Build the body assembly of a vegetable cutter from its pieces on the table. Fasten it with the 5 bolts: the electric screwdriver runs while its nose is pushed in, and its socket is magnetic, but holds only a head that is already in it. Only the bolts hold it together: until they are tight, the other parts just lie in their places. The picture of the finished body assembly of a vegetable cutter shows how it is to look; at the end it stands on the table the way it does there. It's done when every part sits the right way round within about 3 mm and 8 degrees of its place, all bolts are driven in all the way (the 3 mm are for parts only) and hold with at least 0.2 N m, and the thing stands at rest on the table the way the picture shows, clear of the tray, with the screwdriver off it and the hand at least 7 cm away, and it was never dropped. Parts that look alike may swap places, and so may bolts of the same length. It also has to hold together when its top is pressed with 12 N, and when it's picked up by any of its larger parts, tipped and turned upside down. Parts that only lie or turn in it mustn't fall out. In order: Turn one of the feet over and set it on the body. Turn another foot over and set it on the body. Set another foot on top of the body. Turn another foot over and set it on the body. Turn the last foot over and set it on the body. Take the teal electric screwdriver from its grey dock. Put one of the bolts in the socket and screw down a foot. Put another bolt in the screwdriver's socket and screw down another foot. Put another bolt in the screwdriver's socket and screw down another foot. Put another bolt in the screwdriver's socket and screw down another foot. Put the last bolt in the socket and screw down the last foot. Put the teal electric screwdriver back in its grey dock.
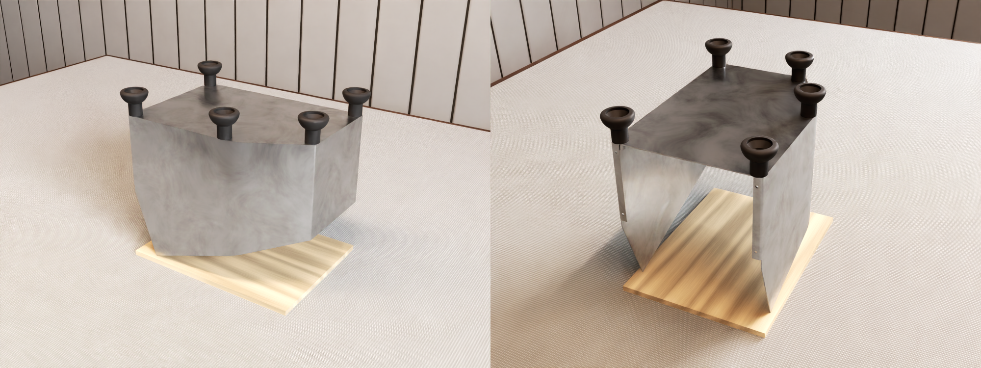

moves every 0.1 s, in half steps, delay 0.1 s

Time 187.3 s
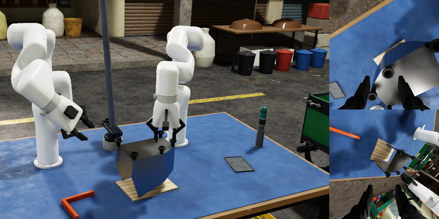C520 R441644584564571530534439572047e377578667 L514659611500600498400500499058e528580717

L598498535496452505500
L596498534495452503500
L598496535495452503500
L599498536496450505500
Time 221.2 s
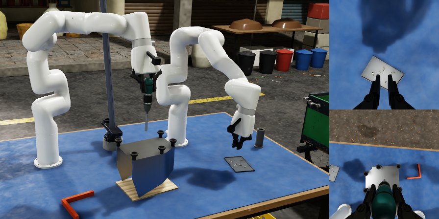C520 R495612619519593467414500449035e383578668 L600693673489599496433496575015e537578734

L546542522503538480500
L535554518504528485500
L521554509502518491500
L509544505501508496500
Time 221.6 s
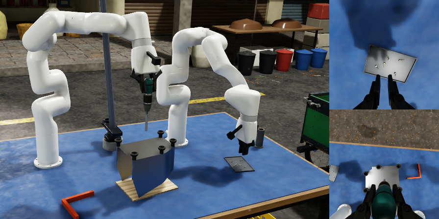C520 R495612619519593467414500449035e383578668 L607702676499600500450499587015e539579729

L502526501
hold
hold
L500498500
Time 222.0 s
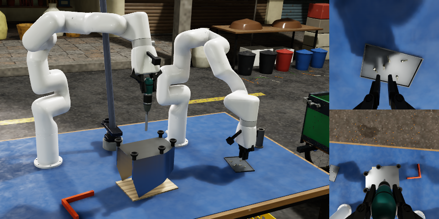C520 R495612619519593467414500449035e383578668 L608706677500600500452500588015e542580724

hold
L500500500
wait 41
L500500500500500500494
L500506500500504500500
L501512498500506500500
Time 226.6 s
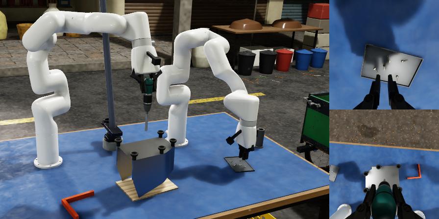C520 R495612619519593468414500449035e383578668 L607706677500600500452500588015e542580725

L501520498500508500500
L503524500500510500500
L503528500500508500500
L502528501
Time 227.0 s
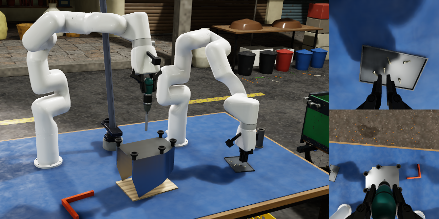C520 R495612619519593467414500449035e383578668 L608711677499600500458500591009e544581720

L502522501
L502516501
L501512498
L498510499
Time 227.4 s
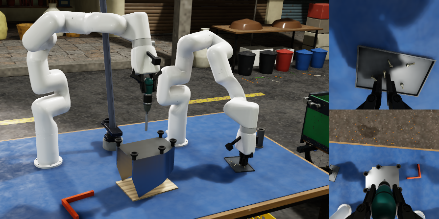C520 R495612619519593467414500449035e383578668 L608715677500600500458500591009e546582717

L498506499
hold
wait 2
L498504499500502500495
L498504499500502500495
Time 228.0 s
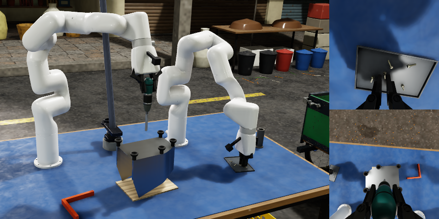C520 R495612619519593468414500449035e383578668 L608715677500600500458500591009e546582717

L498504499500500500495
hold
L497504500500500500495
hold
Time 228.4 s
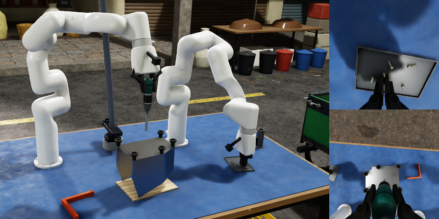C520 R495612619519593468414500449035e383578668 L608715676500600500458500591002e546582716

hold
hold
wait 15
R502496501500498500500 L499502502
R503492505500494500500 L499498502
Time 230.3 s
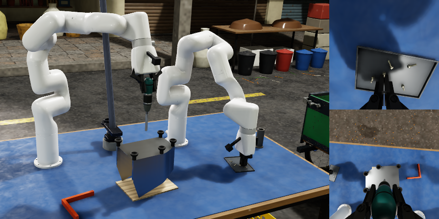C520 R495612619519593468414500449035e383578668 L608715676500600500458500591001e546582717

R511486512500488500500 L499488502500500503500
R519478521500480500500 L497468500499502504500
R527470527500472500500 L501444498498502509500
R532466531498468499500 L500420500497504516500
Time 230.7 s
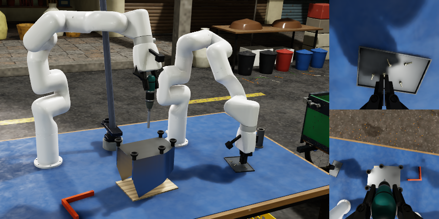C520 R497609622522593470420500440035e383578668 L608711677498600499459500591001e545581719

R533464532498466499500 L495400496497504523500
R534464535498464499500 L479390491497506529500
R530468529498468499500 L457398481499508533500
R522484520500478500500 L433416469497508536500
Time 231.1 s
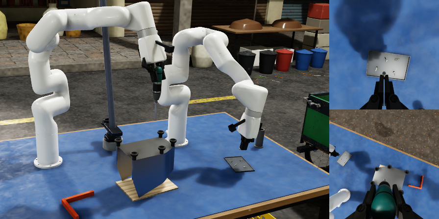C520 R504602629530592475437499422035e386578666 L605692675483598497462496593001e540579729

R513498513501486498500 L412438460494508539500
R505506507 L399456457493508541500
R499504502 L397462453493510541500
R498504499 L394466453494510539500
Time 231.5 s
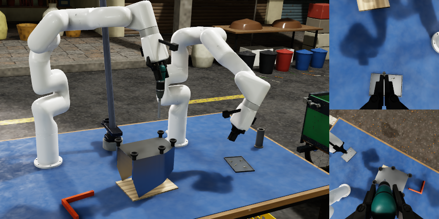C520 R507602631532592478444500417035e387578665 L584679666455589495471491595001e538578731

R498506499 L397464453493508538500
R498504499 L394466453490506538500
R498502499 L396466454490506538500
L396466454490506538500
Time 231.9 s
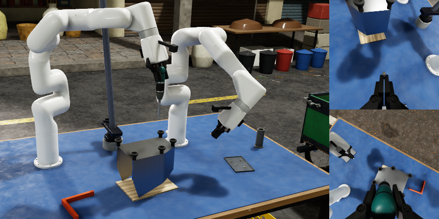C520 R506603631532592478444500417035e387578665 L566672658436577493477490597001e538578730

L396466454490506538500
L396468454490506538500
L393468455490506538500
L397466456488504537500
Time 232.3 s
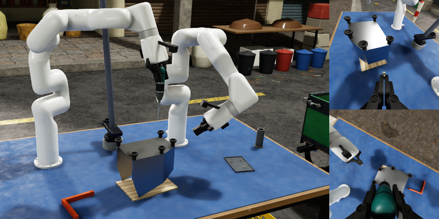C520 R506603631532592478444500417035e387578666 L545665649419558492484491598001e538579727

L397464456488502537500
L394466453489502540500
L401468454488502537500
L404466453488502537500
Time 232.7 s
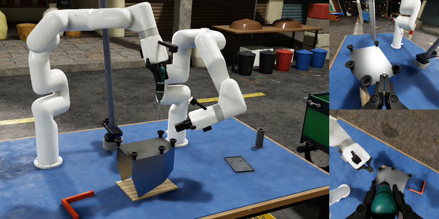C520 R506603631532592478444500417035e387578666 L524658639407535491488496599001e538579723

L417472459489500532500
L441494471492500522500
L470512483496498512500
R500498500 L485520493
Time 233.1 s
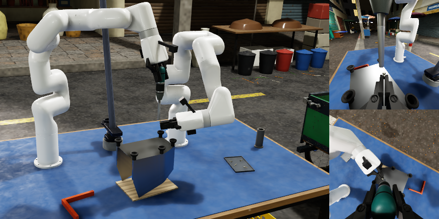C520 R506603631532592478444500417035e387578666 L510655632402517490490500600001e538581717

L494516498500500503500
L498508499
L500502500500500500500
hold
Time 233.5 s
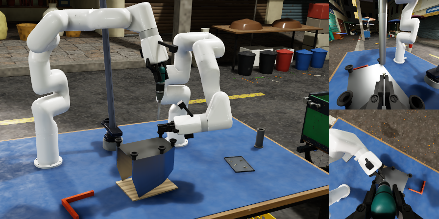C520 R506603631532592478444500417035e387578666 L508657632402515490490500600001e538581714

hold
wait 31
R500496500 L500498500
R500488500 L498488499
R499482502502500501500 L498482499
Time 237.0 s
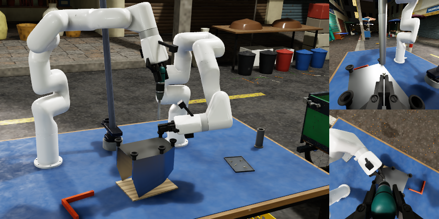C520 R506603631532592478444500417035e387578665 L508657632402515490490500599001e538581714

R499488502 L500490500
R500500500 L500506503
R500506500 L499514502
R500502500 L498514499
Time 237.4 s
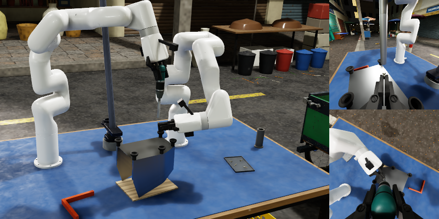C520 R506602631531593479444500417035e388578665 L508656632402515490490500599001e538581715

R500500500501500498500 L498510499
R500504500 L500504500
R498504499
R499502502
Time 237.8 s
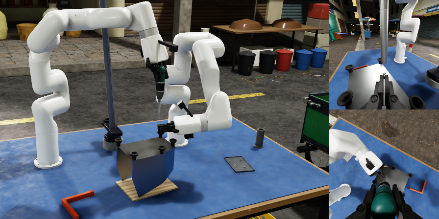C520 R506603631532592479444501417035e387578665 L508658632402515490490500599001e538581714

hold
hold
R500498500
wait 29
L500496500
L500486500
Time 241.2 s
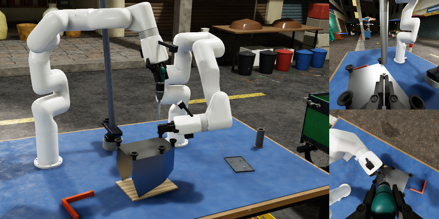C520 R506603631532592479444501417035e387578665 L508657632402515490490500599001e538581714

L500478500
L503478500
L503482500
L503486500
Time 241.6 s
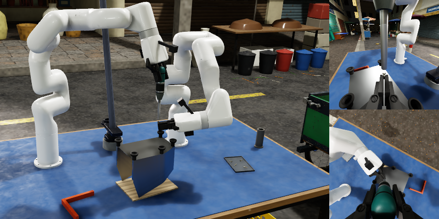C520 R506603631532592479444501417035e387578665 L508654632402515490490500599001e538581716

L500492500
L500494500
L500494500
L498494499
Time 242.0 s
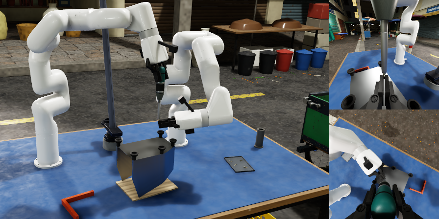C520 R506603631532592479444501417035e387578665 L509652632402515490490500599001e537580717

R500500500500502500500 L498494499500498500500
R500500500500510500500 L500496500499494502500
R500502500500518500500 L500498503499488502500
R500502500500526500500 L500500503500480500500
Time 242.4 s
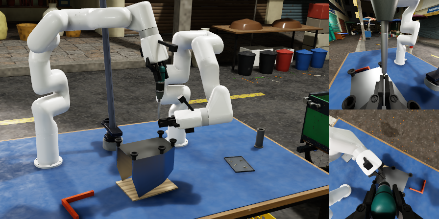C520 R506603631531592478440501420035e388578665 L508651632402515487487500599001e537580720

R498500499500532500500 L502498501500476500500
R497502500499536502500 L500498503500474500500
R497502500499536502500 L499498502499474502500
R500502500499536502500 L499498502500474500500
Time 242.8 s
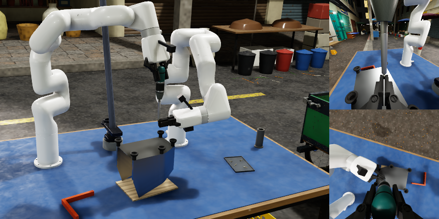C520 R506603630527592472426501433035e389578665 L508651632405515474473500596001e534578727

R498502499500538500500 L500498503500474500500
R498502499500536500500 L499498504500474500500
R498500499500536500500 L500496503499472502500e490504564
R500498500500536500500 L500498503499474502500
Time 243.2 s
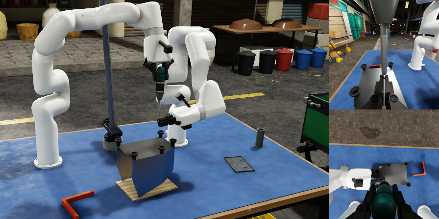C520 R506603630517592466409501458035e396579662 L508651633412515455454500589001e530578742

R500500500500536500500 L500498503500474500500
R499500502499536502500 L497500503500474500500
R497500500500536500500 L497498503500474500500
R497500500500534500500 L499500502499476502500
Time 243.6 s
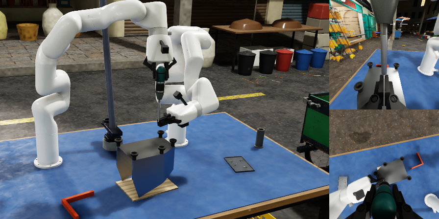C520 R506603630509592463402501479035e401581660 L508651633421515441440500580001e528580751

R500500500500530500500 L499498502499480502500
R502502501500522500500 L499500502500484500500
R500500500500514500500 L500498500500488500500
R500498500500508500500
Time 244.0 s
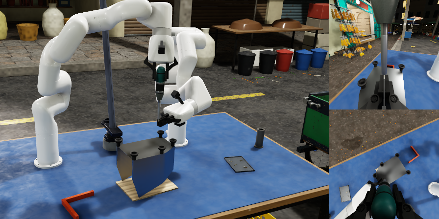C520 R505603630501593462400501501035e407583658 L508651634430515430429500570001e526582760

hold
hold
L500498500
hold
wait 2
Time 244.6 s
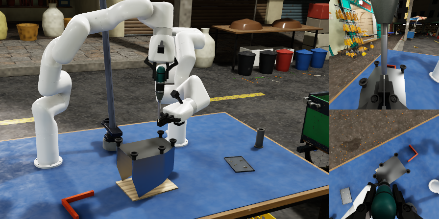C520 R505603630499592462400501504035e409583658 L508651634432515428427500568001e526583762

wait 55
L500500500500500500514
L500500500500500500510
hold
hold
hold
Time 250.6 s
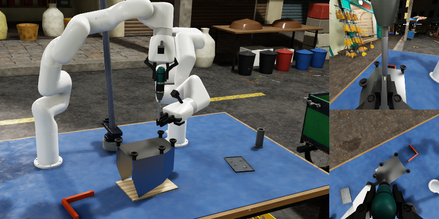C520 R505603630499593462400501504035e409583658 L508651633432515428427500568015e526583762

hold
R497496500 L500498500
R496490499500498500500 L503488505501500498500
R488486498500496500500 L510474510503500497500
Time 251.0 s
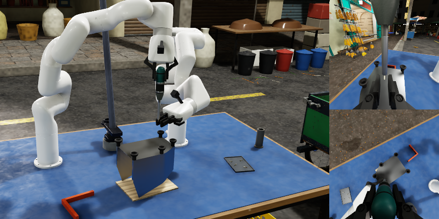C520 R505603630499593462400501504035e408583658 L508651634432515428427500569016e526583762

R467494494500486500500 L525456523508500493500
R442510486498476499500 L541444533514500488500
R420520482498468499500 L565452540521498484500
R411526480501466498500 L581480542529498480500
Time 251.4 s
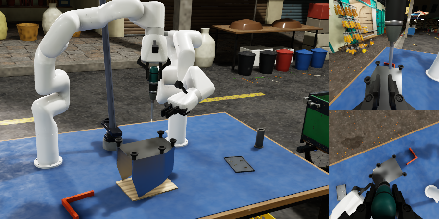C520 R497603628504592461400501492035e398580661 L514641639434524429427499568016e522589773

R407526479503464500500 L593516541530498478500
R402522478500464500500 L596538534530500478500
R405520480500464500500 L593560531533500478500
R410522484500468500500 L593562531532498477500
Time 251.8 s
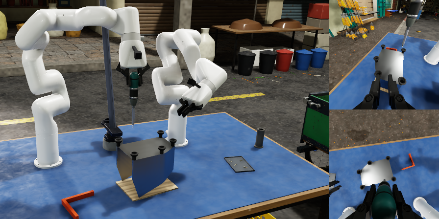C520 R475609624515592464407501463035e368580676 L535647647441550437425496566016e516590773

R436530487500478500500 L593568531532498477500
R464536494500486500500 L594568530530498478500
R488532498 L593566528530498478500
R496520499 L593566531530496475500
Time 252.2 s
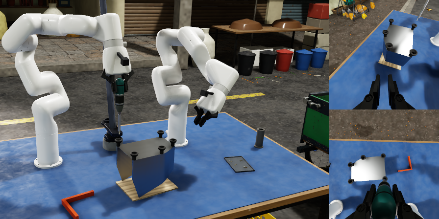C520 R466616622519592467412501453035e358583680 L551658653450568447424494564016e517586766

R502506501 L591562530530496475500
L596566531530496475500
L595566532529496477500
R500498500 L595566535529496477500
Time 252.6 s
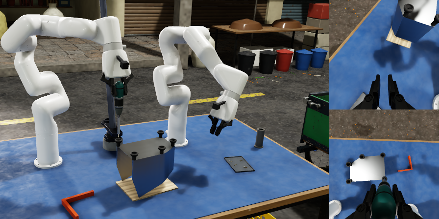C520 R466618622519592467412501453035e358584680 L570671659463584461421494561016e521581754

L595566535530496475500
L590566534529496474500
L592564533529496474500
L590562532527496476500
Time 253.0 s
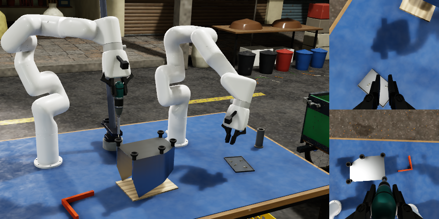C520 R466618622519592466412501453035e358584680 L589684667479595478418495557016e528578742

L591562530529496474500
L584562529526496474500
L566564523519496479500
L541564515513498487500
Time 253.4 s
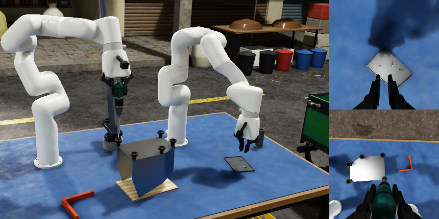C520 R466618622519592466412501453035e357584680 L608697673496600496416499554016e538579730

L519552508
L507538503503500497500
L500518500
hold
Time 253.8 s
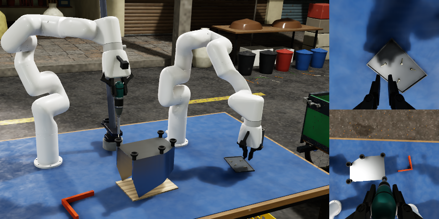C520 R466618622519592467412501453035e358584680 L612706674500600500415500553016e545580723

hold
hold
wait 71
R499502502 L500500500500502500500
R499512502 L500500500500506500500
